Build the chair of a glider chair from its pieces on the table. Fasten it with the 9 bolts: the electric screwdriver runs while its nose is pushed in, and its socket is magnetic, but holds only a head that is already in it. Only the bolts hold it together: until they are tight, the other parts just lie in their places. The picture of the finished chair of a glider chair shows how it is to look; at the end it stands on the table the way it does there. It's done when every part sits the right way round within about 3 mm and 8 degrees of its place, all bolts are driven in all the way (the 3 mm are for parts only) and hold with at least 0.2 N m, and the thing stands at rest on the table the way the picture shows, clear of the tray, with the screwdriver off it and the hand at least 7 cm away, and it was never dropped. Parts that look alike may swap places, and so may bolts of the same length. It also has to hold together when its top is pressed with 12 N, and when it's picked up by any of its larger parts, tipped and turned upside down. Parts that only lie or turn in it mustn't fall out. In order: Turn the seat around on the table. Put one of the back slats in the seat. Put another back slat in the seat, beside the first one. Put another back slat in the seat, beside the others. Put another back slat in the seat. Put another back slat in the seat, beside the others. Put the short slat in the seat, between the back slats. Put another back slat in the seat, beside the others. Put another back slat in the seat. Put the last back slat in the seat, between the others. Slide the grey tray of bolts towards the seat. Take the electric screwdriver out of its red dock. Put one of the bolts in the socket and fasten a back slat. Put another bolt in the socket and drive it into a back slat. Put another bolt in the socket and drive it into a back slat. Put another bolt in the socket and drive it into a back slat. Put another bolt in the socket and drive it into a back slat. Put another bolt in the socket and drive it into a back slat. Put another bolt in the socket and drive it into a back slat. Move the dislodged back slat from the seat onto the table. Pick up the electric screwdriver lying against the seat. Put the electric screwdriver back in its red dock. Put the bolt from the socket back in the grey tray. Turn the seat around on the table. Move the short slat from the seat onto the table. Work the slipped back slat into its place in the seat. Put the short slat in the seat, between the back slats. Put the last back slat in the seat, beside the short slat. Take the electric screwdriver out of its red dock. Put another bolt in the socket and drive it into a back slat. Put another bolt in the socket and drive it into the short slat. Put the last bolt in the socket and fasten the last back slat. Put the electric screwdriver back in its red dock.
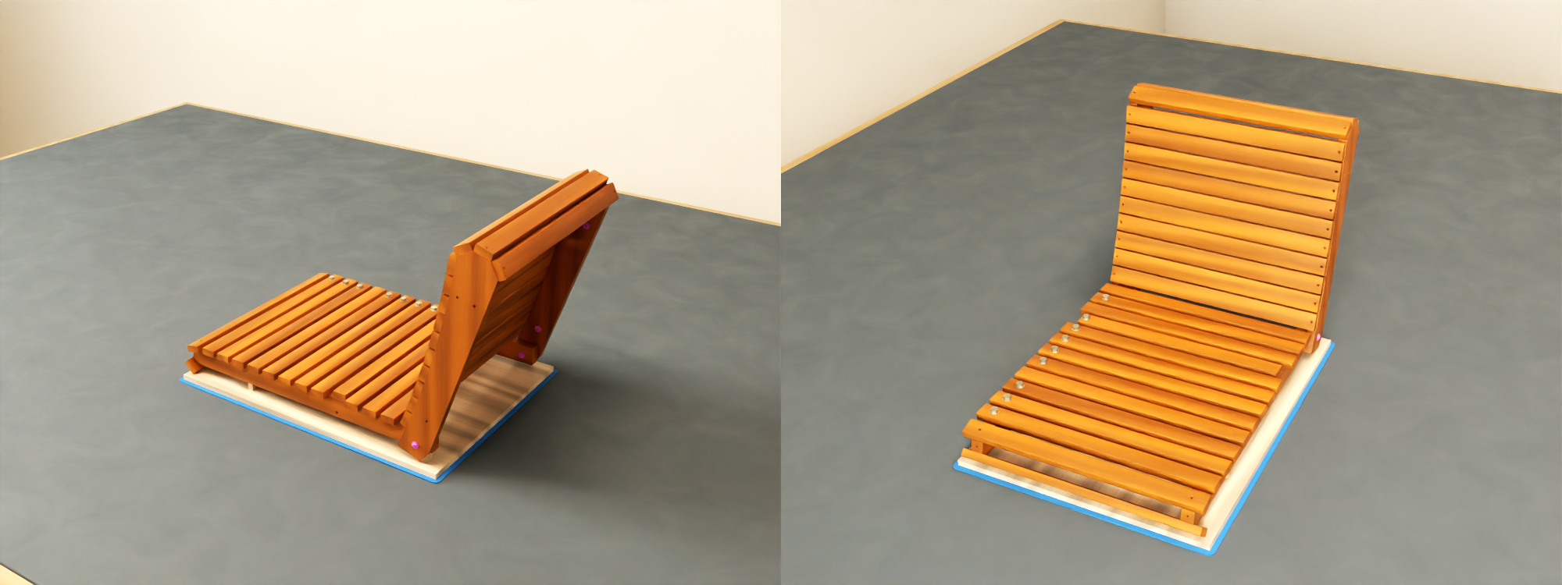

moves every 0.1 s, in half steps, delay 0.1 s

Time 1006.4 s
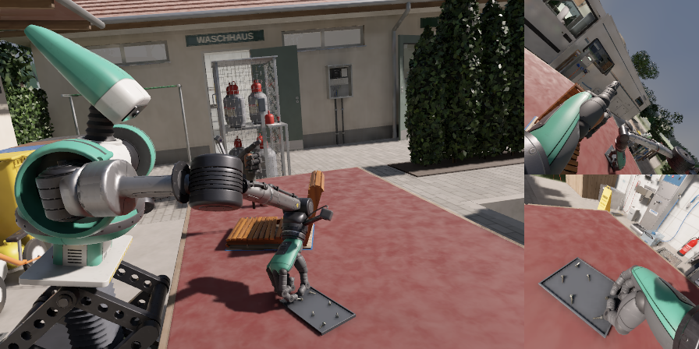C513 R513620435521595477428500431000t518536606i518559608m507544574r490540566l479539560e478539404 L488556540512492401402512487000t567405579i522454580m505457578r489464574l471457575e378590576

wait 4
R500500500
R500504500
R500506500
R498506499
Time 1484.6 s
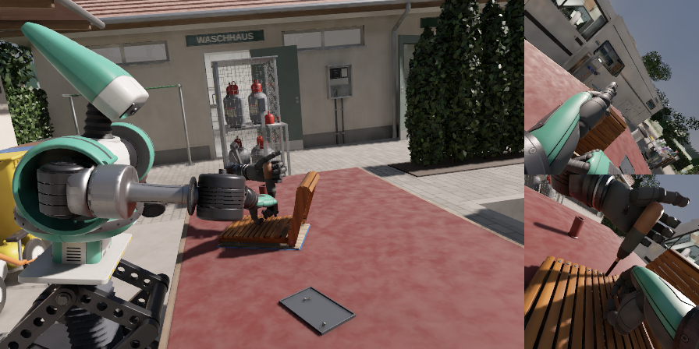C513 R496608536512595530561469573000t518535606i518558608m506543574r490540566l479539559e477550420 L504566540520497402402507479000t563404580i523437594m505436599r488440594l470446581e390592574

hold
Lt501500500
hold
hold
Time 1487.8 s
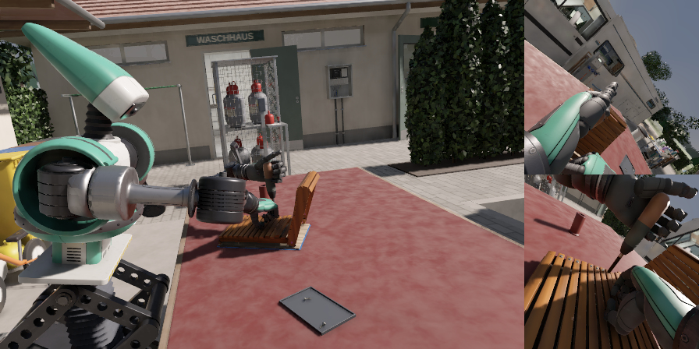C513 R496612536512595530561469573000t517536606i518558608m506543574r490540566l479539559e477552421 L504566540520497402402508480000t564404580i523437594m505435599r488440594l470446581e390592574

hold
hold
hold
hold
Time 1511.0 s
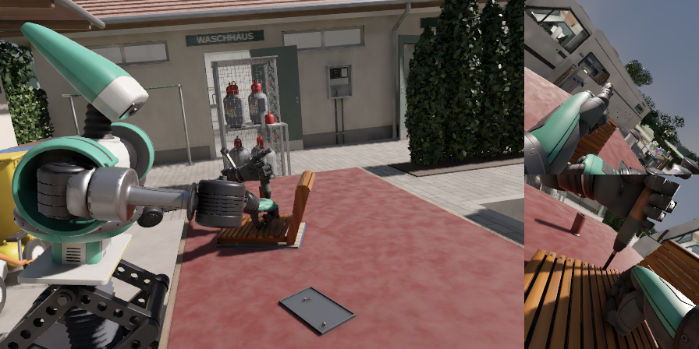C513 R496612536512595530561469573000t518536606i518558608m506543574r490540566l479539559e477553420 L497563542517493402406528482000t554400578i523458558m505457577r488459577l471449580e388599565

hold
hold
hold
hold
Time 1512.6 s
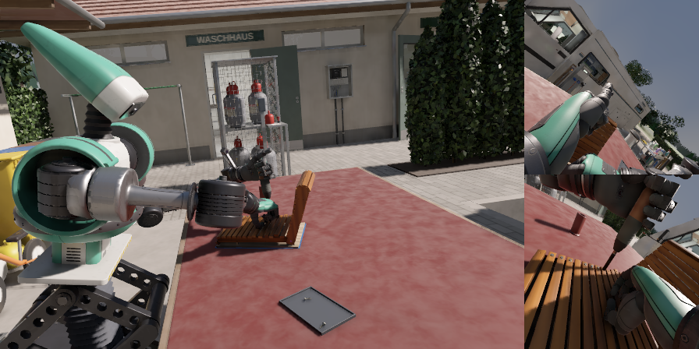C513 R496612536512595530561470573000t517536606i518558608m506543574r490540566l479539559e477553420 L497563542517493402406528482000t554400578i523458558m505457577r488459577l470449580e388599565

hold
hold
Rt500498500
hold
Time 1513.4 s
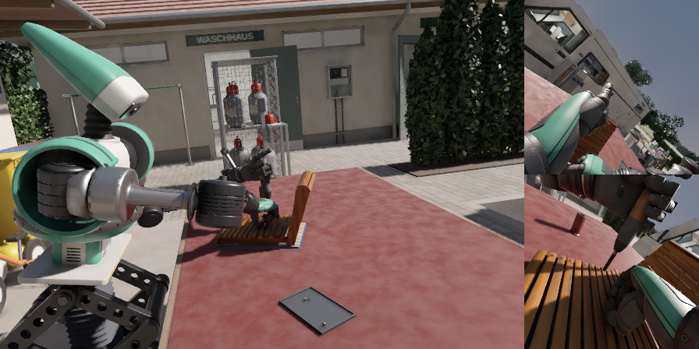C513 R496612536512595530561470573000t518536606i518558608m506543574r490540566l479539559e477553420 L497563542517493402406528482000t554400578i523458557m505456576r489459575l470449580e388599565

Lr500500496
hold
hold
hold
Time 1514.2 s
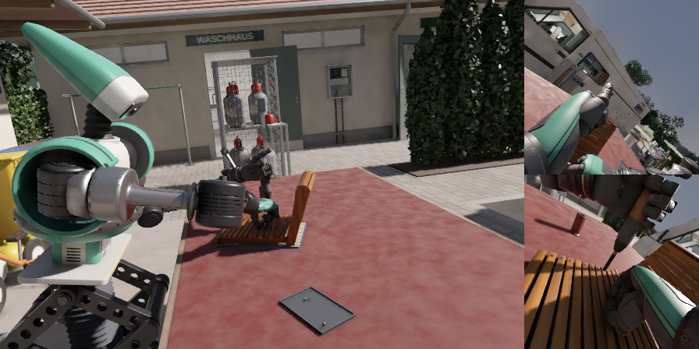C513 R496612536512595530561470573000t518536606i518558608m506543574r490540566l479539559e477553420 L497563542517493402406528482000t554400578i523457556m505457576r489459575l470449580e388599565

hold
hold
hold
hold
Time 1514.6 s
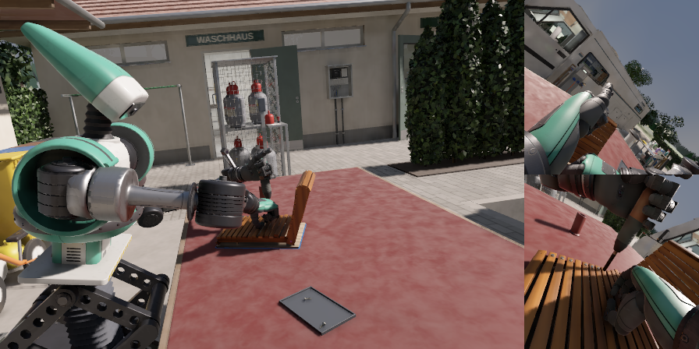C513 R496612536512595530561470573000t518536606i518558608m506543574r490540566l479539559e477553420 L497563542517493402406528482000t554400578i523456557m505457576r489459575l470449580e388599565

hold
hold
Rt499499501
hold
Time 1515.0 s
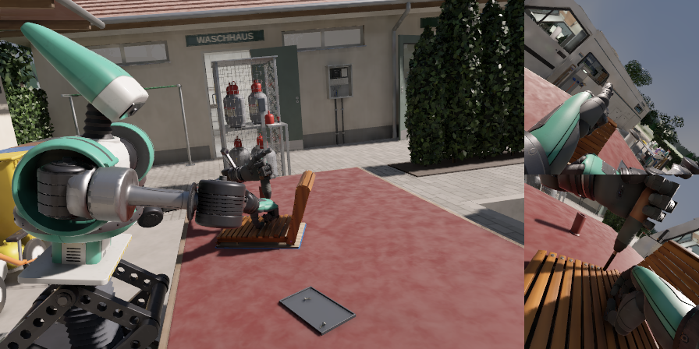C513 R496612536512595530561470573000t518536606i518558608m506543574r490540566l479539559e477553420 L497563542517493402406528482000t554400578i523456557m505457576r489459575l470449580e388599565

hold
hold
Li500499499
Rt500499501
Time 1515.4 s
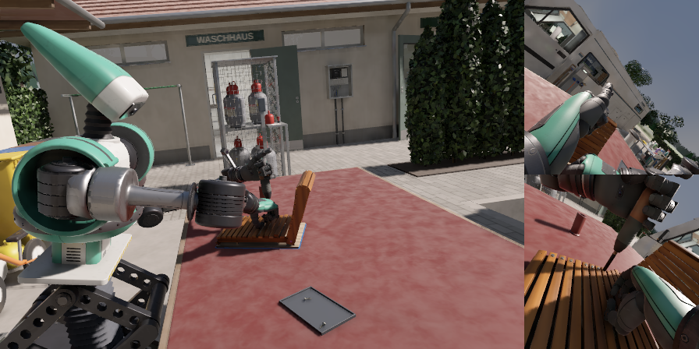C513 R496612536512595530561470573000t517536606i518558608m506543574r490540566l479539559e477553420 L497563542517493402406528482000t554400578i523456556m505457576r489459575l470449580e388599565

hold
Li500498500
Lm500499495r500500496
hold
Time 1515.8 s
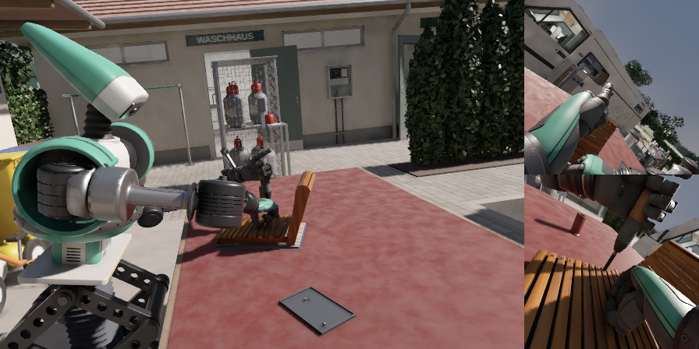C513 R496612536512595530561470573000t517536606i518558608m506543574r490540566l479539559e477553420 L497563542517493402406528482000t554400578i523456556m505457576r489459575l470449580e388599565

Rt500499500 Li500499499
hold
hold
hold
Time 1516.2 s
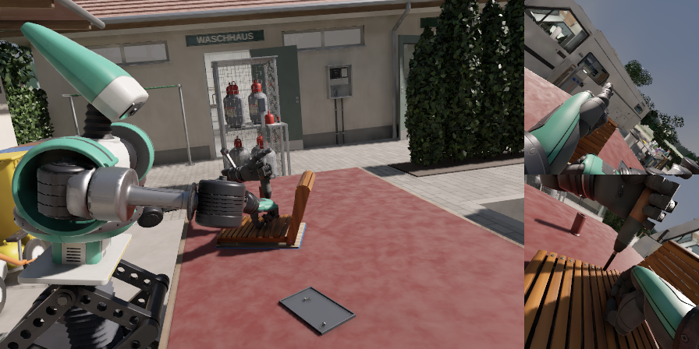C513 R496612536512595530561470573000t518536606i518558608m506543574r490540566l479539559e477553420 L497563542517493402406528482000t554400578i523455556m505457576r489460575l470449580e388599565

Li500498500
hold
Lm500499495
hold
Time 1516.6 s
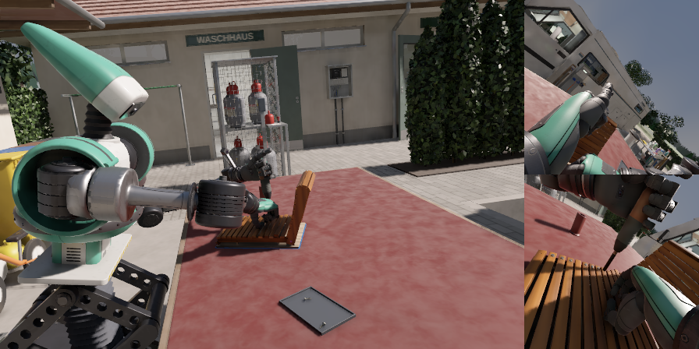C513 R496612536512595530561470573000t518536606i518558608m506543574r490540566l479539559e477553420 L497563542517493402406528482000t554400578i524455556m505457576r489460575l470449580e388599565

hold
hold
hold
hold
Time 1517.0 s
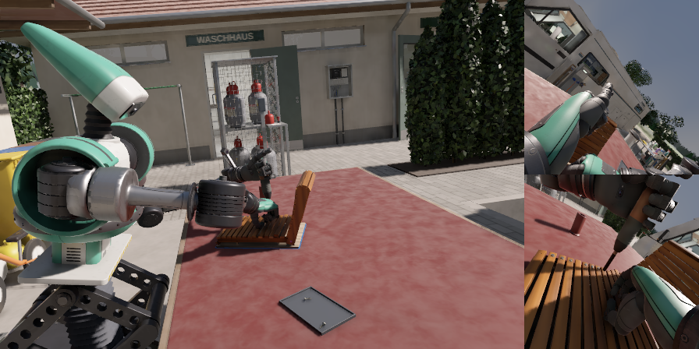C513 R496612536512595530561470573000t518536606i518558608m506543574r490540566l479539559e477553420 L497563542517493402406528482000t554400578i524454556m505457576r489460575l470449580e388599565

hold
hold
hold
hold
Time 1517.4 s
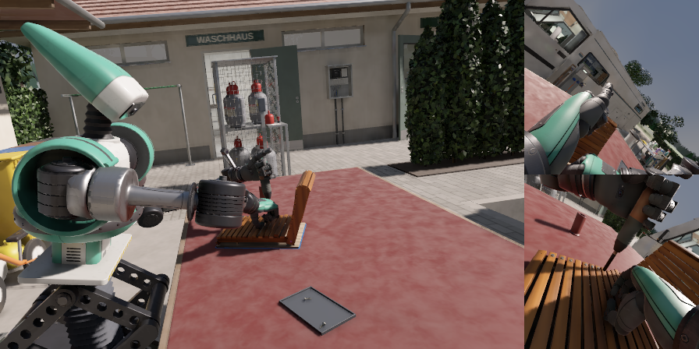C513 R496612536512595530561469573000t518536606i518558608m506543574r490540566l479539559e477553420 L497563542517493402406528482000t554400578i524454556m505457576r489460575l470449580e388599565

hold
hold
hold
hold
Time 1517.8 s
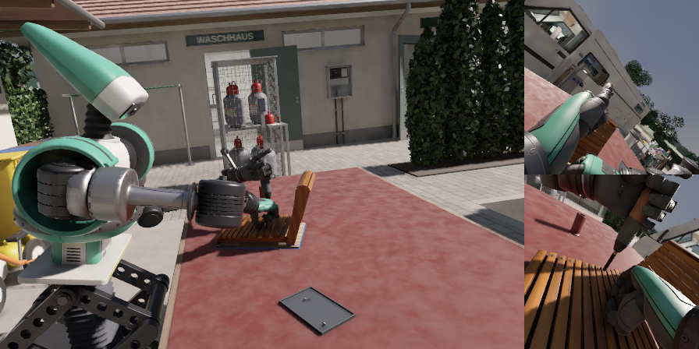C513 R496612536512595530561470573000t518536606i518558608m506543574r490540566l479539559e477553420 L497563542517493402406528482000t554400578i524454556m505457576r489460575l470449580e388599565

hold
hold
Lt502501500i499500500m500499497r500499497
Lt505502501i499500513m500495506r500495505l500499499
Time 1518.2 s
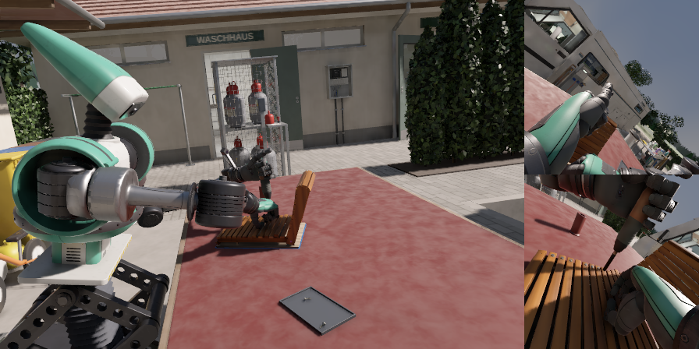C513 R496612536512595530561470573000t518536606i518558608m506543574r490540566l479539559e477553420 L497563542517493402406528482000t554400578i524454556m505457576r489460575l470449580e388599565

Lt508503501i499491529m500485518r499485515l500497500
Lt509504501i499483535m500482519r499481517l500497500
Li501479527m500484514r499483512
Li501486513m500490507r500491505
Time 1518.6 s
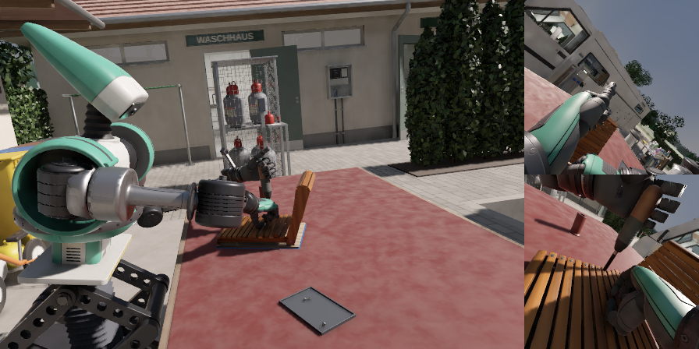C513 R496612536512595530561470573000t517536606i518558608m506543574r490540566l479539559e477553420 L497563542517493402406528482000t562403579i522445588m505442595r488444591l471445582e388599565

Li500495503m500495503r500498501
Li500500499
Li500502499l499501498
hold
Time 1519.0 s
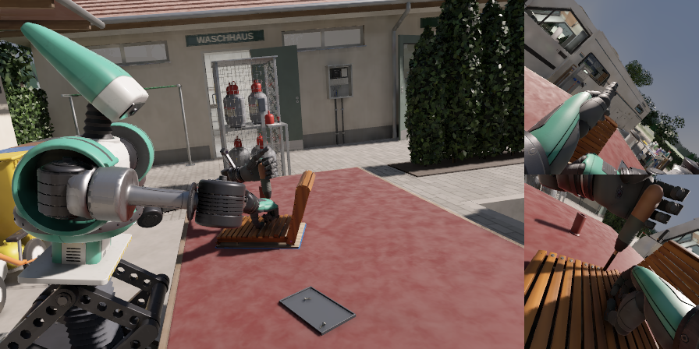C513 R496612536512595530561470573000t517536606i518558608m506543574r490540566l479539559e477553420 L497564542517493402406528481000t564404579i523436594m505435599r488440593l471445582e388599565

Rt500500501
Ll499502498
hold
hold
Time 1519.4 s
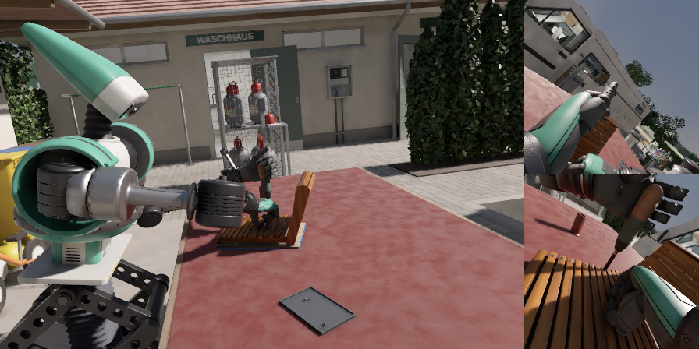C513 R496612536512595530561470573000t517536606i518558608m506543574r490540566l479539559e477553420 L497564542517492402406528481000t564404579i523437594m505435599r488440593l470445581e388599565

Ll499502497
hold
hold
hold
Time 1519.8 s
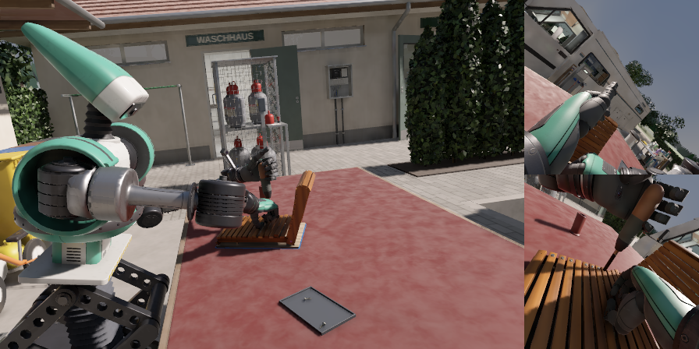C513 R496612536512595530561470573000t518536606i518558608m506543574r490540566l479539559e477554420 L497564542517492402406528481000t564404579i523437594m505435599r488440593l469446580e388599565

Rt500499500
Ll500500499
hold
hold
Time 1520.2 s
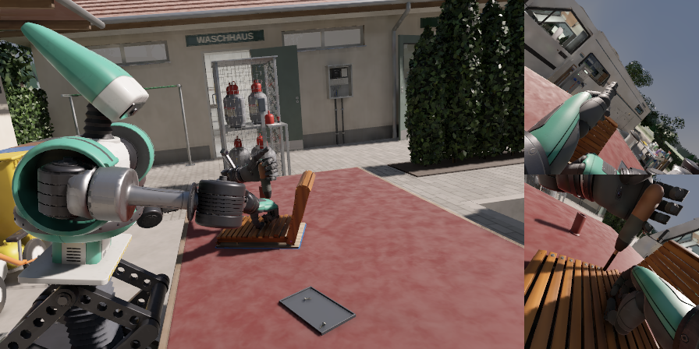C513 R496612536512595530561470573000t518536606i518558608m506543574r490540566l479539559e477554420 L497564542518492402406528481000t564404579i523437594m505435599r488440593l469446580e388599565

hold
hold
Rt500498501 Ll501501498
hold
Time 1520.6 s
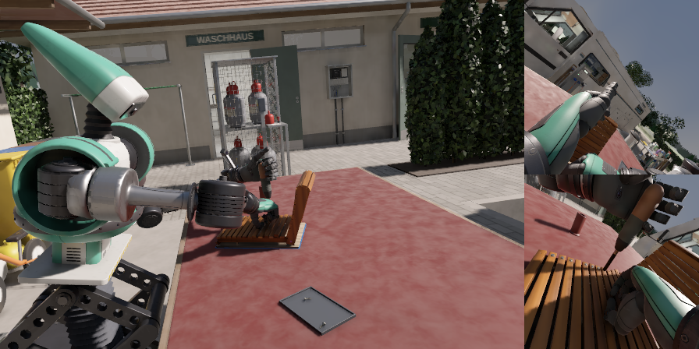C513 R496612536512595530561469573000t518536606i518558608m506543574r490540566l479539559e477554420 L497564542518492402406527481000t564404579i523437594m505435599r488440593l469446581e388599565

hold
hold
hold
hold
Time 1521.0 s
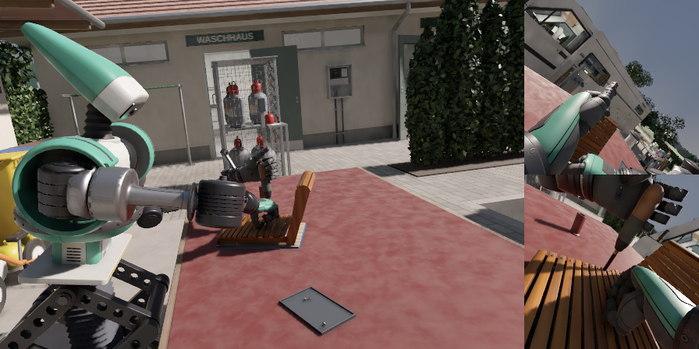C513 R496612536512595530561469573000t518536606i518558608m506543574r490540566l479539559e477554420 L497564542518492402406527481000t564404579i523437594m505435599r488440593l470446580e388599565

Rt499499501
hold
hold
hold
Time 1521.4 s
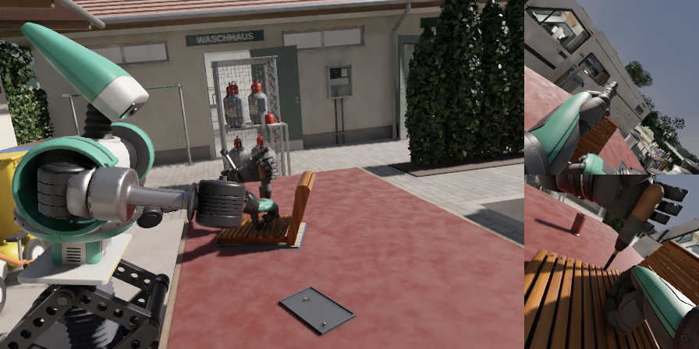C513 R496612536512595530561470573000t518536606i518558608m506543574r490540566l479539559e477554420 L497564542518492402406527481000t564404579i523437594m505435599r488440593l470446580e388599565

hold
hold
hold
hold
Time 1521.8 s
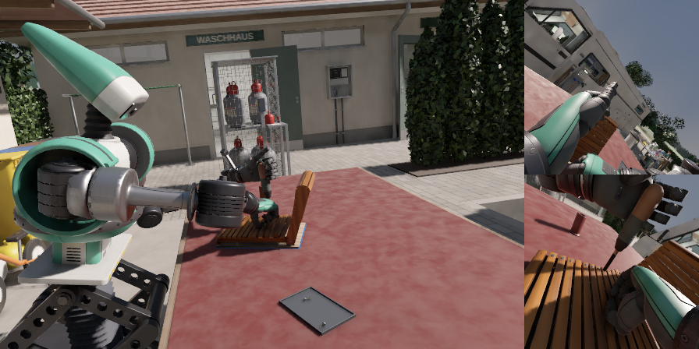C513 R496612536512595530561469573000t518536606i518558608m506543574r490540566l479539559e477554420 L497564542518492402406527481000t564404579i523437594m505435599r488440593l470446581e388599565

hold
hold
hold
hold
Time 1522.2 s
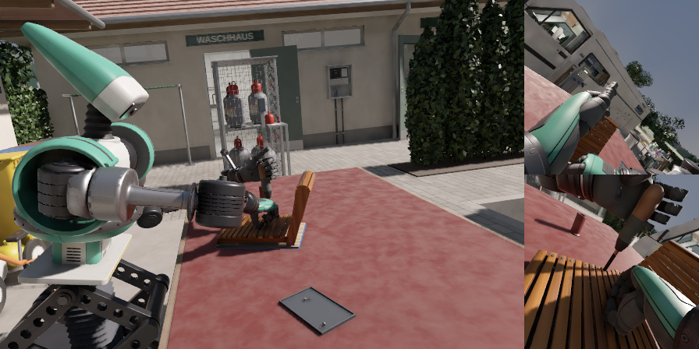C513 R496612536512595530561469573000t518536606i518558608m506543574r490540566l479539559e477554420 L497564542518492402406527481000t564404579i523437594m505435599r488440593l470446580e388599565

hold
Ll500501499
hold
hold
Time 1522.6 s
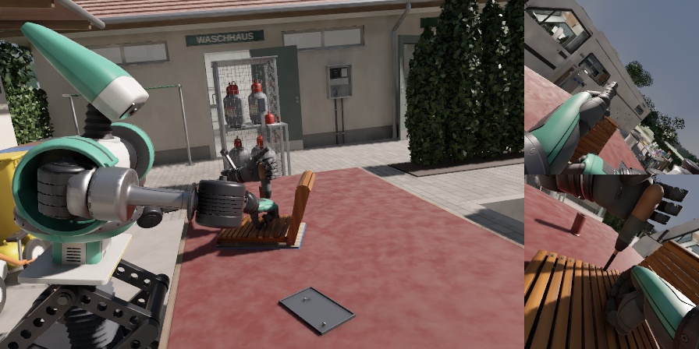C513 R496612536512595530561469573000t517536606i518558608m506543574r490540566l479539559e477554420 L497564542518492402406527481000t564404579i523437594m505435599r488440593l470446581e388599565

hold
hold
hold
hold
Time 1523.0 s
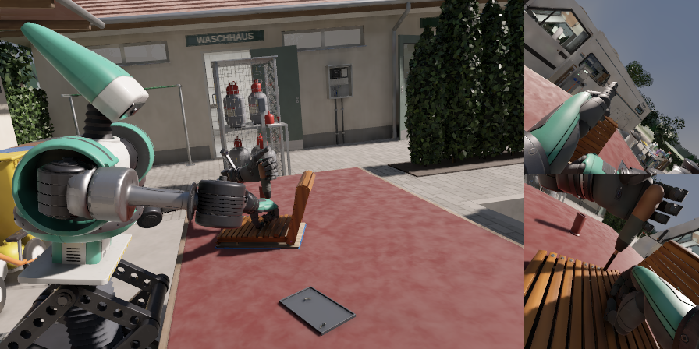C513 R496612536512595530561469573000t517536606i518558608m506543574r490540566l479539559e477554420 L497564542518492402406527481000t564404579i523437594m505435599r488440593l469446581e388599565

hold
hold
hold
hold
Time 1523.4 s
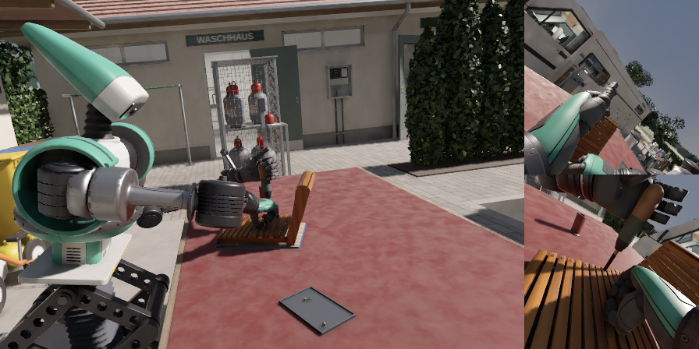C513 R496612536512595530561469573000t517536606i518558608m506543574r490540566l479539559e477554420 L497564542518492402406527481000t564404579i523437594m505435599r488440593l469446581e388599565

Ll501501498
hold
Ll500501497
Ll500501497
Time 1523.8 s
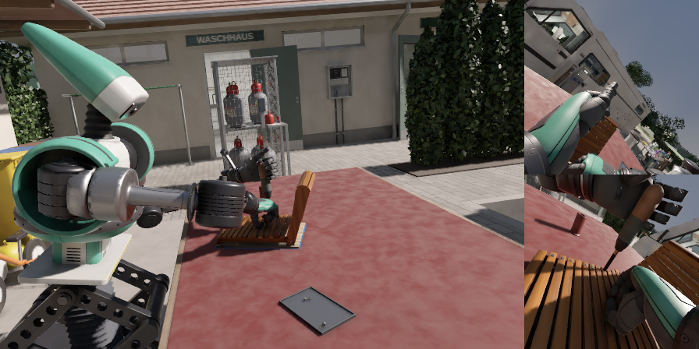C513 R496612536512595530561469573000t517536606i518558608m506543574r490540566l479539559e477554420 L497564542518492402406527481000t564404579i523437594m505435599r488440593l470446581e388599565

hold
hold
hold
Ll500500497
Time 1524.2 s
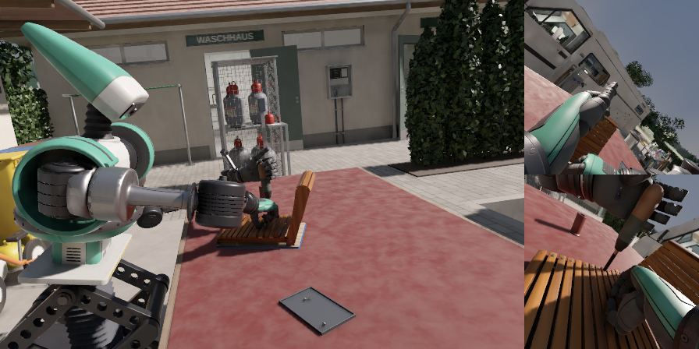C513 R496612536512595530561469573000t518536606i518558608m506543574r490540566l479539559e477554420 L497564542518492402406527481000t564404579i523437594m505435599r488440593l470446581e388599565

hold
hold
hold
hold
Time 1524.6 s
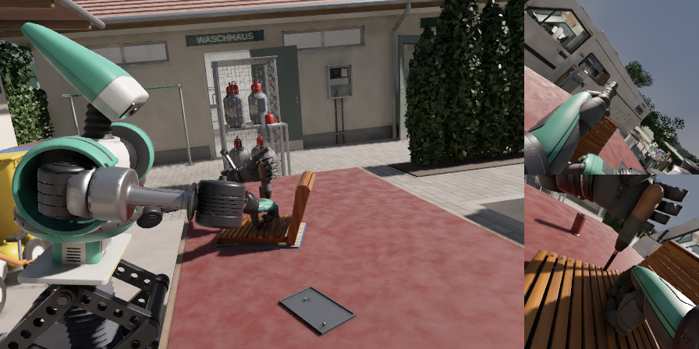C513 R496612536512595530561469573000t518536606i518558608m506543574r490540566l479539559e477554420 L497564542518492402406527481000t564404579i523437594m505435599r488440593l470445581e388599565

Ll500502497
hold
hold
hold
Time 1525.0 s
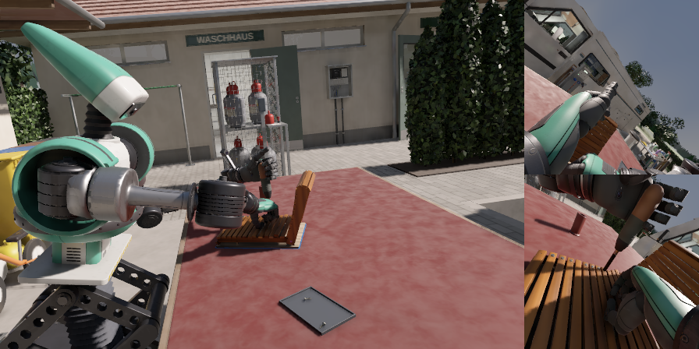C513 R496612536512595530561469573000t518536606i518558608m506543574r490540566l479539559e477554420 L497564542518492402406527481000t564404579i523437594m505435599r488440593l469446581e388599565

hold
hold
Ll501501498
hold
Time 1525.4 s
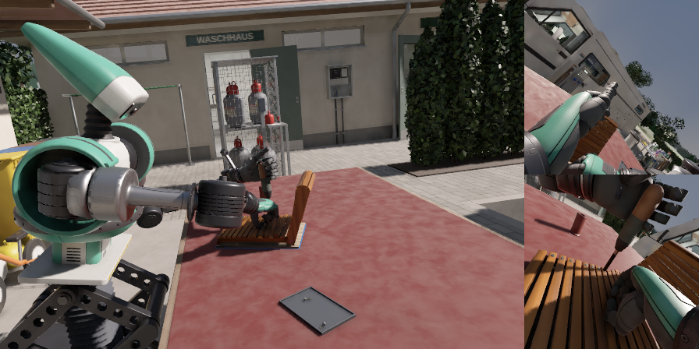C513 R496612536512595530561469573000t517536606i518558608m506543574r490540566l479539559e477554420 L497564542518492402406528481000t564404579i523437594m505435599r488440593l470446580e388599565

Ll500501499
hold
hold
hold
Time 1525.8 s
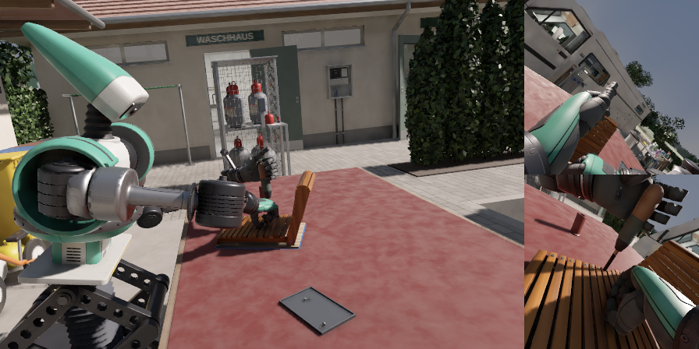C513 R496612536512595530561469573000t517536606i518558608m506543574r490540566l479539559e477554420 L497564542518492402406528481000t564404579i523437594m505435599r488440593l470446581e388599565

hold
hold
hold
Ll501500498
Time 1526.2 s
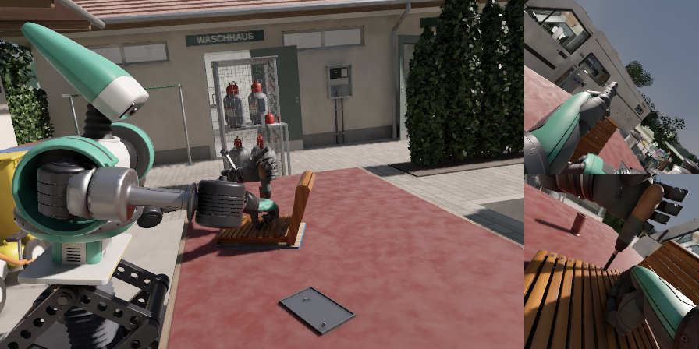C513 R496612536512595530561469573000t517536606i518558608m506543574r490540566l479539559e477554420 L497564542518492402406527481000t564404579i523437594m505435599r488440593l469446581e388599565

hold
hold
hold
hold
